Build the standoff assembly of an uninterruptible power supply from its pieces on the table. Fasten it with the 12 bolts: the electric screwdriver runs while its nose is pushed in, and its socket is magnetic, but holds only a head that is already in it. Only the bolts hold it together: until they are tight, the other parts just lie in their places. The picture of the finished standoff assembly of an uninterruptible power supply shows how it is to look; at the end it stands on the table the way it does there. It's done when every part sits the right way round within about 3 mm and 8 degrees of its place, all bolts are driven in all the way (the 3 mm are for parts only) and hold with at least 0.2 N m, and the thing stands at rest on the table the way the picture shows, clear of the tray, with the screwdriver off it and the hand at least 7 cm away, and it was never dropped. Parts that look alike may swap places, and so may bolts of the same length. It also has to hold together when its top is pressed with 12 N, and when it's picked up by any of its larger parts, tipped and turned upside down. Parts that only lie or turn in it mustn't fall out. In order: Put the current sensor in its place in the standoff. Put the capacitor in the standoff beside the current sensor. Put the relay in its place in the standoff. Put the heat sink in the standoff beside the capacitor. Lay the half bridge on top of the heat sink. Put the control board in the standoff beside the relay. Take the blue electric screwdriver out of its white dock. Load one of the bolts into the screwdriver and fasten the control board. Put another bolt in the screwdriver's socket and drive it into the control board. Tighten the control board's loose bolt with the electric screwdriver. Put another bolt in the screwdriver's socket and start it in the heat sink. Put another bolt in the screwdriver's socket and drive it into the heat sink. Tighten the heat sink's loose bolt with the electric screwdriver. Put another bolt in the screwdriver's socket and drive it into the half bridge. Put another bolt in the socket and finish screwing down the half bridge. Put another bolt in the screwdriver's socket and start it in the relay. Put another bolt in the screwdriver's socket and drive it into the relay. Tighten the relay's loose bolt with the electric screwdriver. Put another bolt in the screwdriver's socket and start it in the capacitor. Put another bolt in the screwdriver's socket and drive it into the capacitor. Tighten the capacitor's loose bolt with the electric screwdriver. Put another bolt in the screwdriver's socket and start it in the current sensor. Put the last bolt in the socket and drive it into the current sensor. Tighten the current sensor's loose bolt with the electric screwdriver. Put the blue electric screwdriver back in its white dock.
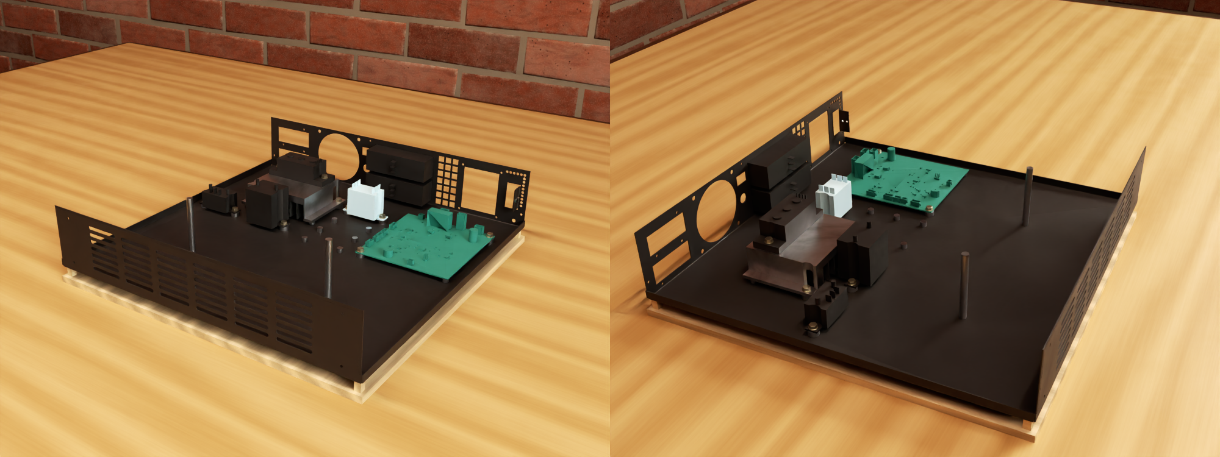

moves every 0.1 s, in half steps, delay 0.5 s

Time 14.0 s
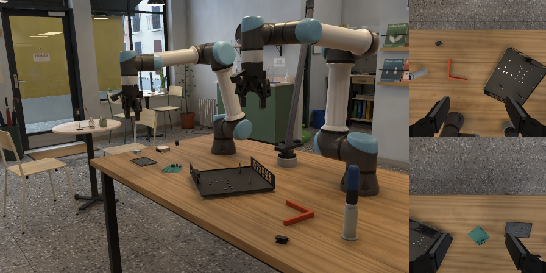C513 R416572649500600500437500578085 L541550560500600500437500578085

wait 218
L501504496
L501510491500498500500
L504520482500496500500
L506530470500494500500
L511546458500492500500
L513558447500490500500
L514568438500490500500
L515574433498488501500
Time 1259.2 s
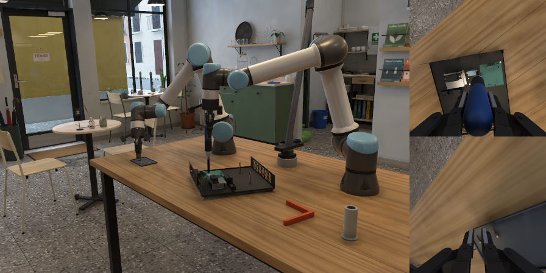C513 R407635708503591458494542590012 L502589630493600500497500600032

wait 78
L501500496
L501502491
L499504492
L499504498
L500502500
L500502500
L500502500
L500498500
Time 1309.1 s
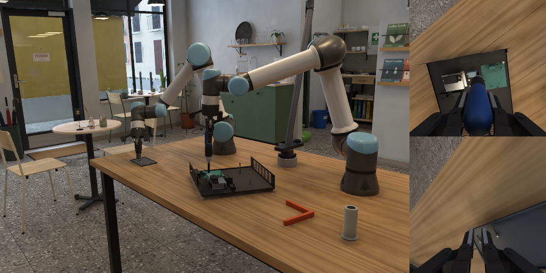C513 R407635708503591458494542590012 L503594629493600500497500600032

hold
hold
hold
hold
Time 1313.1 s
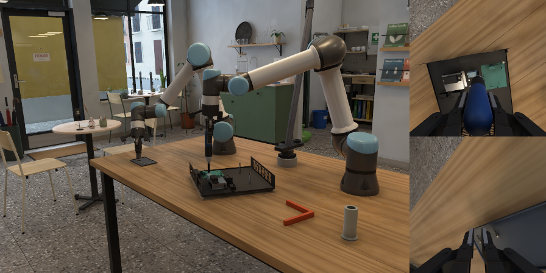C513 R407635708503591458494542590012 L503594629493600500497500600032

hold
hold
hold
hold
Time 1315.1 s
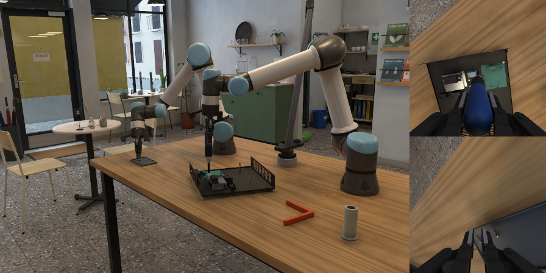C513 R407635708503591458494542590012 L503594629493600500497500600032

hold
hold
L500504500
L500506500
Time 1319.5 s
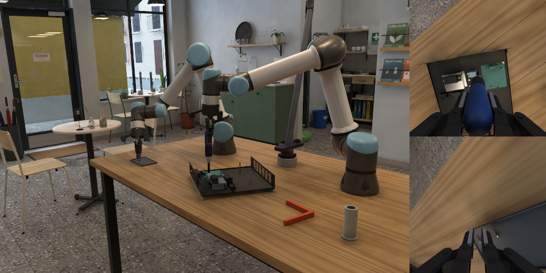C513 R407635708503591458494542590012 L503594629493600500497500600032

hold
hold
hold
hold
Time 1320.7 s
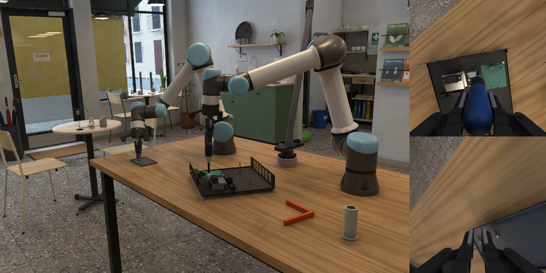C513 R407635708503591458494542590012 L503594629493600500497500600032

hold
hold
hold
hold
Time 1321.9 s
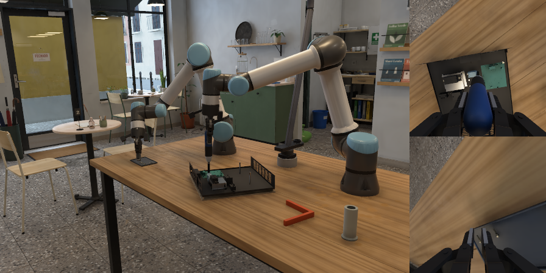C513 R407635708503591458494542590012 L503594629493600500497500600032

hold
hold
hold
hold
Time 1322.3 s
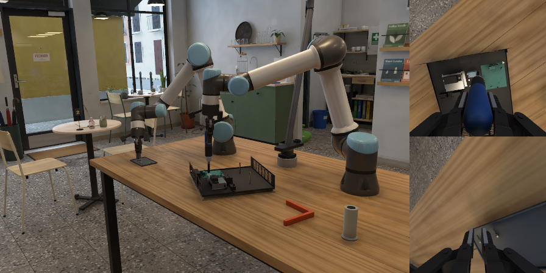C513 R407635708503591458494542590012 L503594629493600500497500600032

hold
hold
hold
hold
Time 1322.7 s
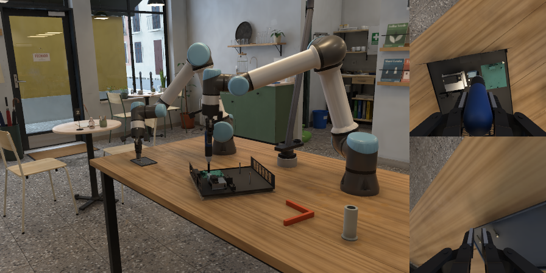C513 R407635708503591458494542590012 L503594629493600500497500600032

hold
hold
hold
hold
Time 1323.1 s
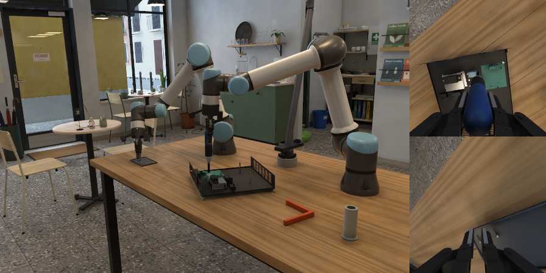C513 R407635708503591458494542590012 L503594629493600500497500600032

hold
hold
hold
hold
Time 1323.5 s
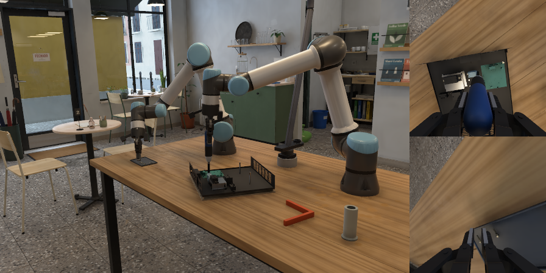C513 R407635708503591458494542590012 L503594629493600500497500600032

hold
hold
hold
hold
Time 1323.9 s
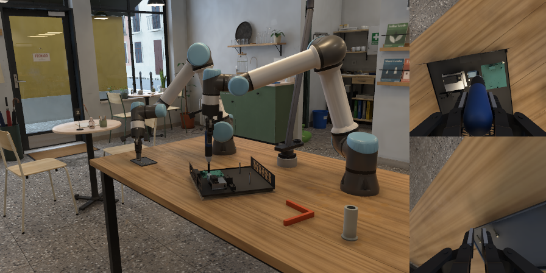C513 R407635708503591458494542590012 L503594629493600500497500600032

hold
hold
hold
hold
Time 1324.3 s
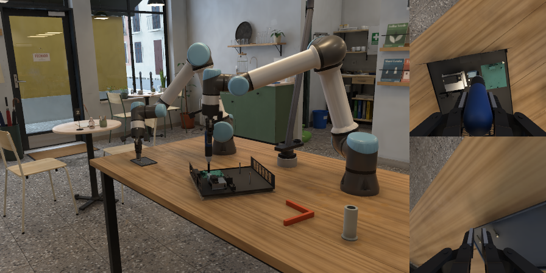C513 R407635708503591458494542590012 L503594629493600500497500600032

hold
hold
hold
hold
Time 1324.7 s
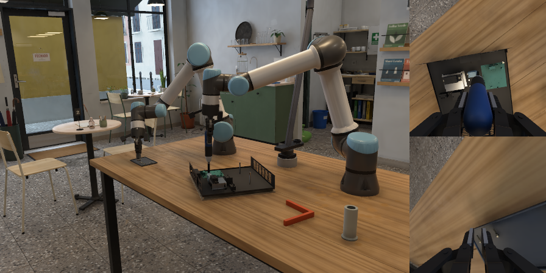C513 R407635708503591458494542590012 L503594629493600500497500600032

hold
hold
hold
hold
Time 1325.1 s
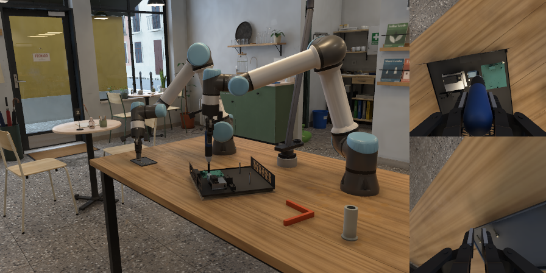C513 R407635708503591458494542590012 L503594629493600500497500600032

hold
hold
hold
hold
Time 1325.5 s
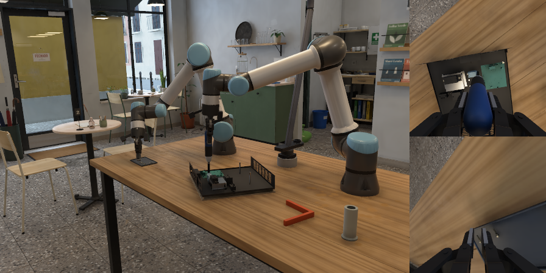C513 R407635708503591458494542590012 L503594629493600500497500600032

hold
hold
hold
hold
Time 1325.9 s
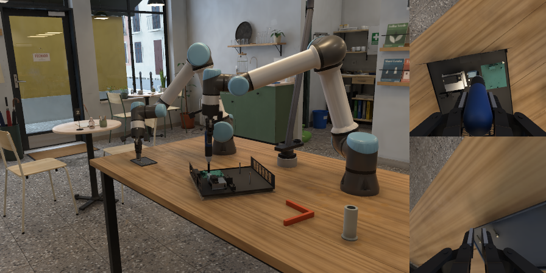C513 R407635708503591458494542590012 L503594629493600500497500600032

hold
hold
hold
hold
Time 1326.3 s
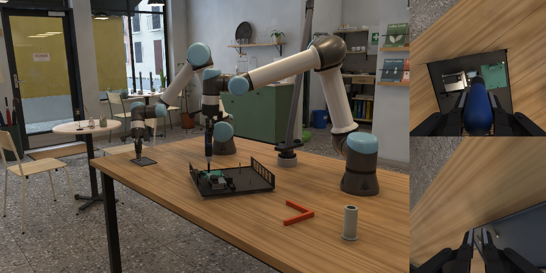C513 R407635708503591458494542590012 L503594629493600500497500600032

hold
hold
hold
hold
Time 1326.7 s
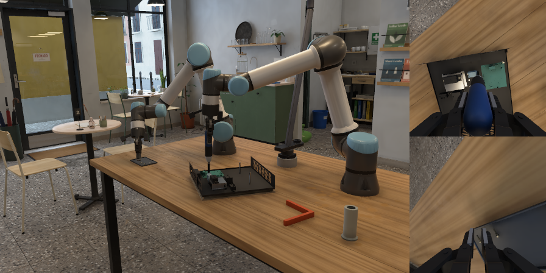C513 R407635708503591458494542590012 L503594629493600500497500600032

hold
hold
hold
hold
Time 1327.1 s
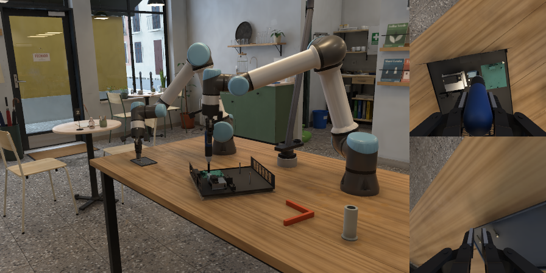C513 R407635708503591458494542590012 L503594629493600500497500600032

hold
hold
hold
hold
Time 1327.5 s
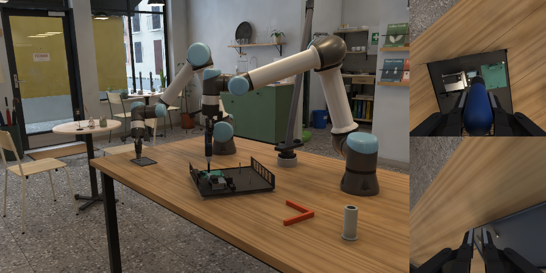C513 R407635708503591458494542590012 L503594629493600500497500600032

hold
hold
hold
hold
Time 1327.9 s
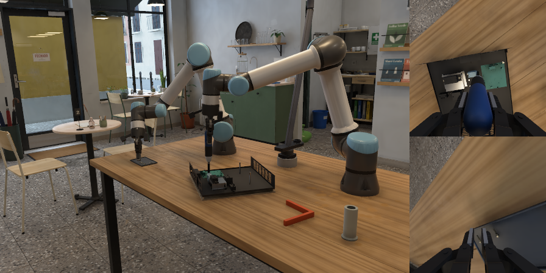C513 R407635708503591458494542590012 L503594629493600500497500600032

hold
hold
hold
hold
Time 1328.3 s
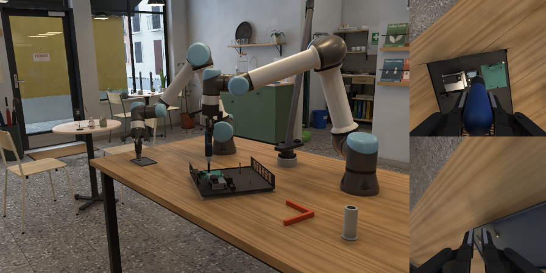C513 R407635708503591458494542590012 L503594629493600500497500600032

hold
hold
hold
hold
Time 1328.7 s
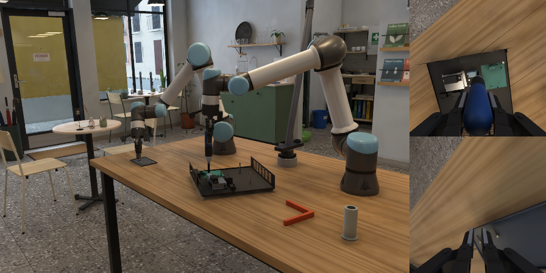C513 R407635708503591458494542590012 L503594629493600500497500600032

hold
hold
hold
hold
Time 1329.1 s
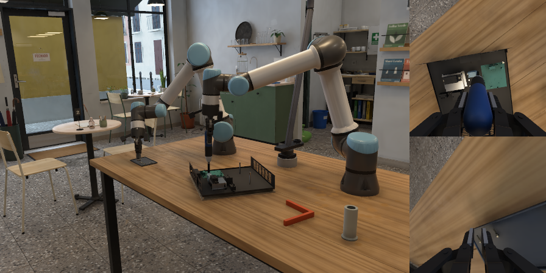C513 R407635708503591458494542590012 L503594629493600500497500600032

hold
hold
hold
hold
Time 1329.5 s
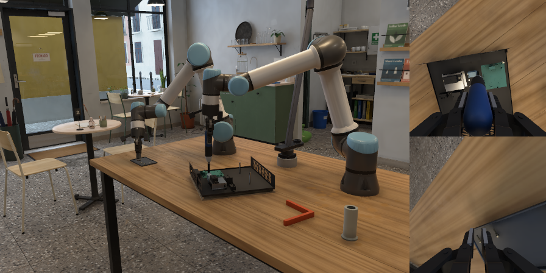C513 R407635708503591458494542590012 L503594629493600500497500600032

hold
hold
hold
hold
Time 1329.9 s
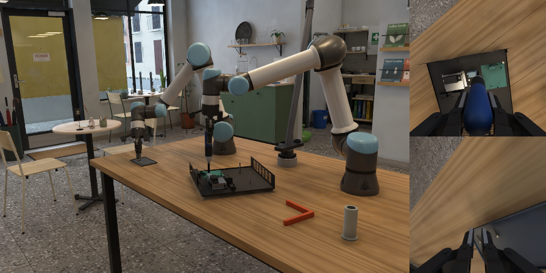C513 R407635708503591458494542590012 L503594629493600500497500600032

hold
hold
hold
hold
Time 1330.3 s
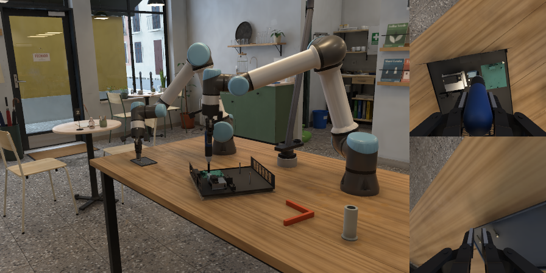C513 R407635708503591458494542590012 L503594629493600500497500600032

hold
hold
hold
hold
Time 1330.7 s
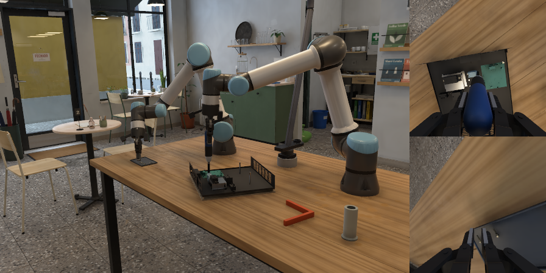C513 R407635708503591458494542590012 L503594629493600500497500600032

hold
hold
hold
hold
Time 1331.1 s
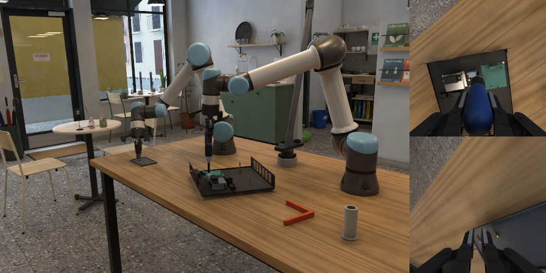C513 R407635708503591458494542590012 L503594629493600500497500600032

hold
hold
hold
hold
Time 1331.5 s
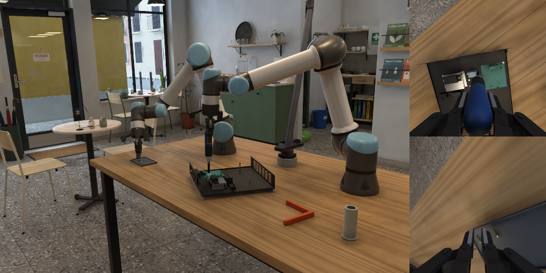C513 R407635708503591458494542590012 L503594629493600500497500600032

hold
hold
hold
hold
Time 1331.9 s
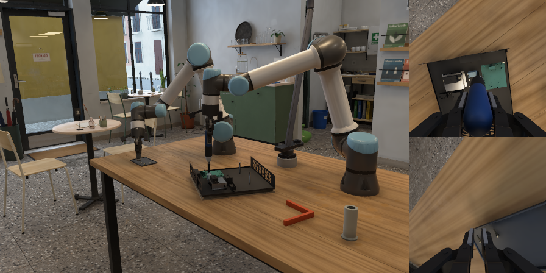C513 R407635708503591458494542590012 L503594629493600500497500600032

hold
hold
hold
hold
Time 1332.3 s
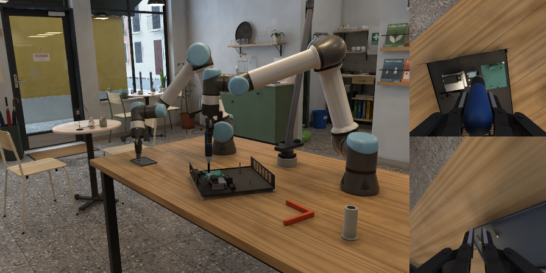C513 R407635708503591458494542590012 L503594629493600500497500600032

hold
R500502500 L500504500
R500506500500496500500 L500496500
R500510500 L502486499
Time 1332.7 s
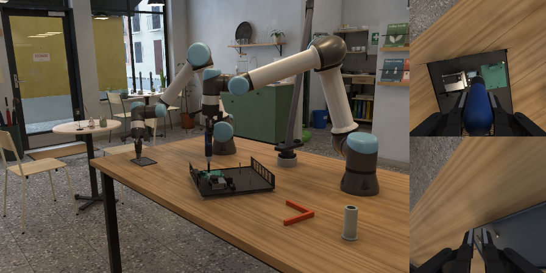C513 R407635708503591458494542590012 L503594629493600500497500600032

R500510500500498500500 L502478499
R500508500 L501466502
R500506500 L499458503
R499504503 L499454496
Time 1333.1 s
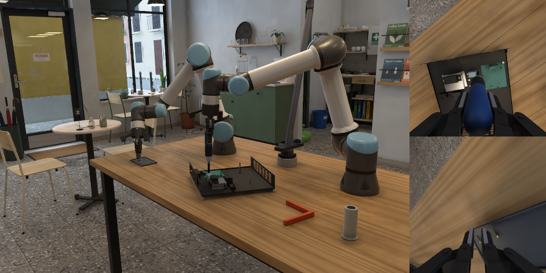C513 R407635708503591458494542590012 L503594629493600500497500600032

R498502507 L502460487
R500502511 L504474475
R500502511 L505492466
R500502511 L506510462
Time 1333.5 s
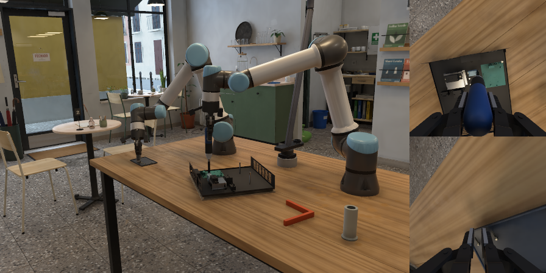C513 R407637708504591458492542590012 L503590629493600500497500600032

R498504513 L505524466
R499504515 L505530473
R498502513 L504528488
R500502513 L501524497
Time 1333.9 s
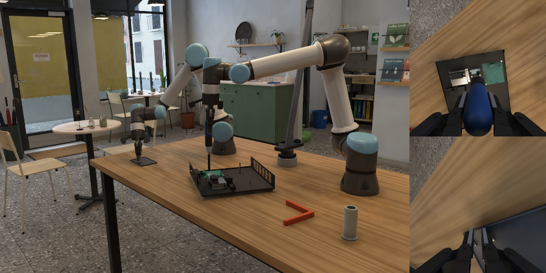C513 R407638709504591458492543590012 L503582626493600500497500600032

R500502513 L500516500
R500502511 L500506500
L500502500
R500500500
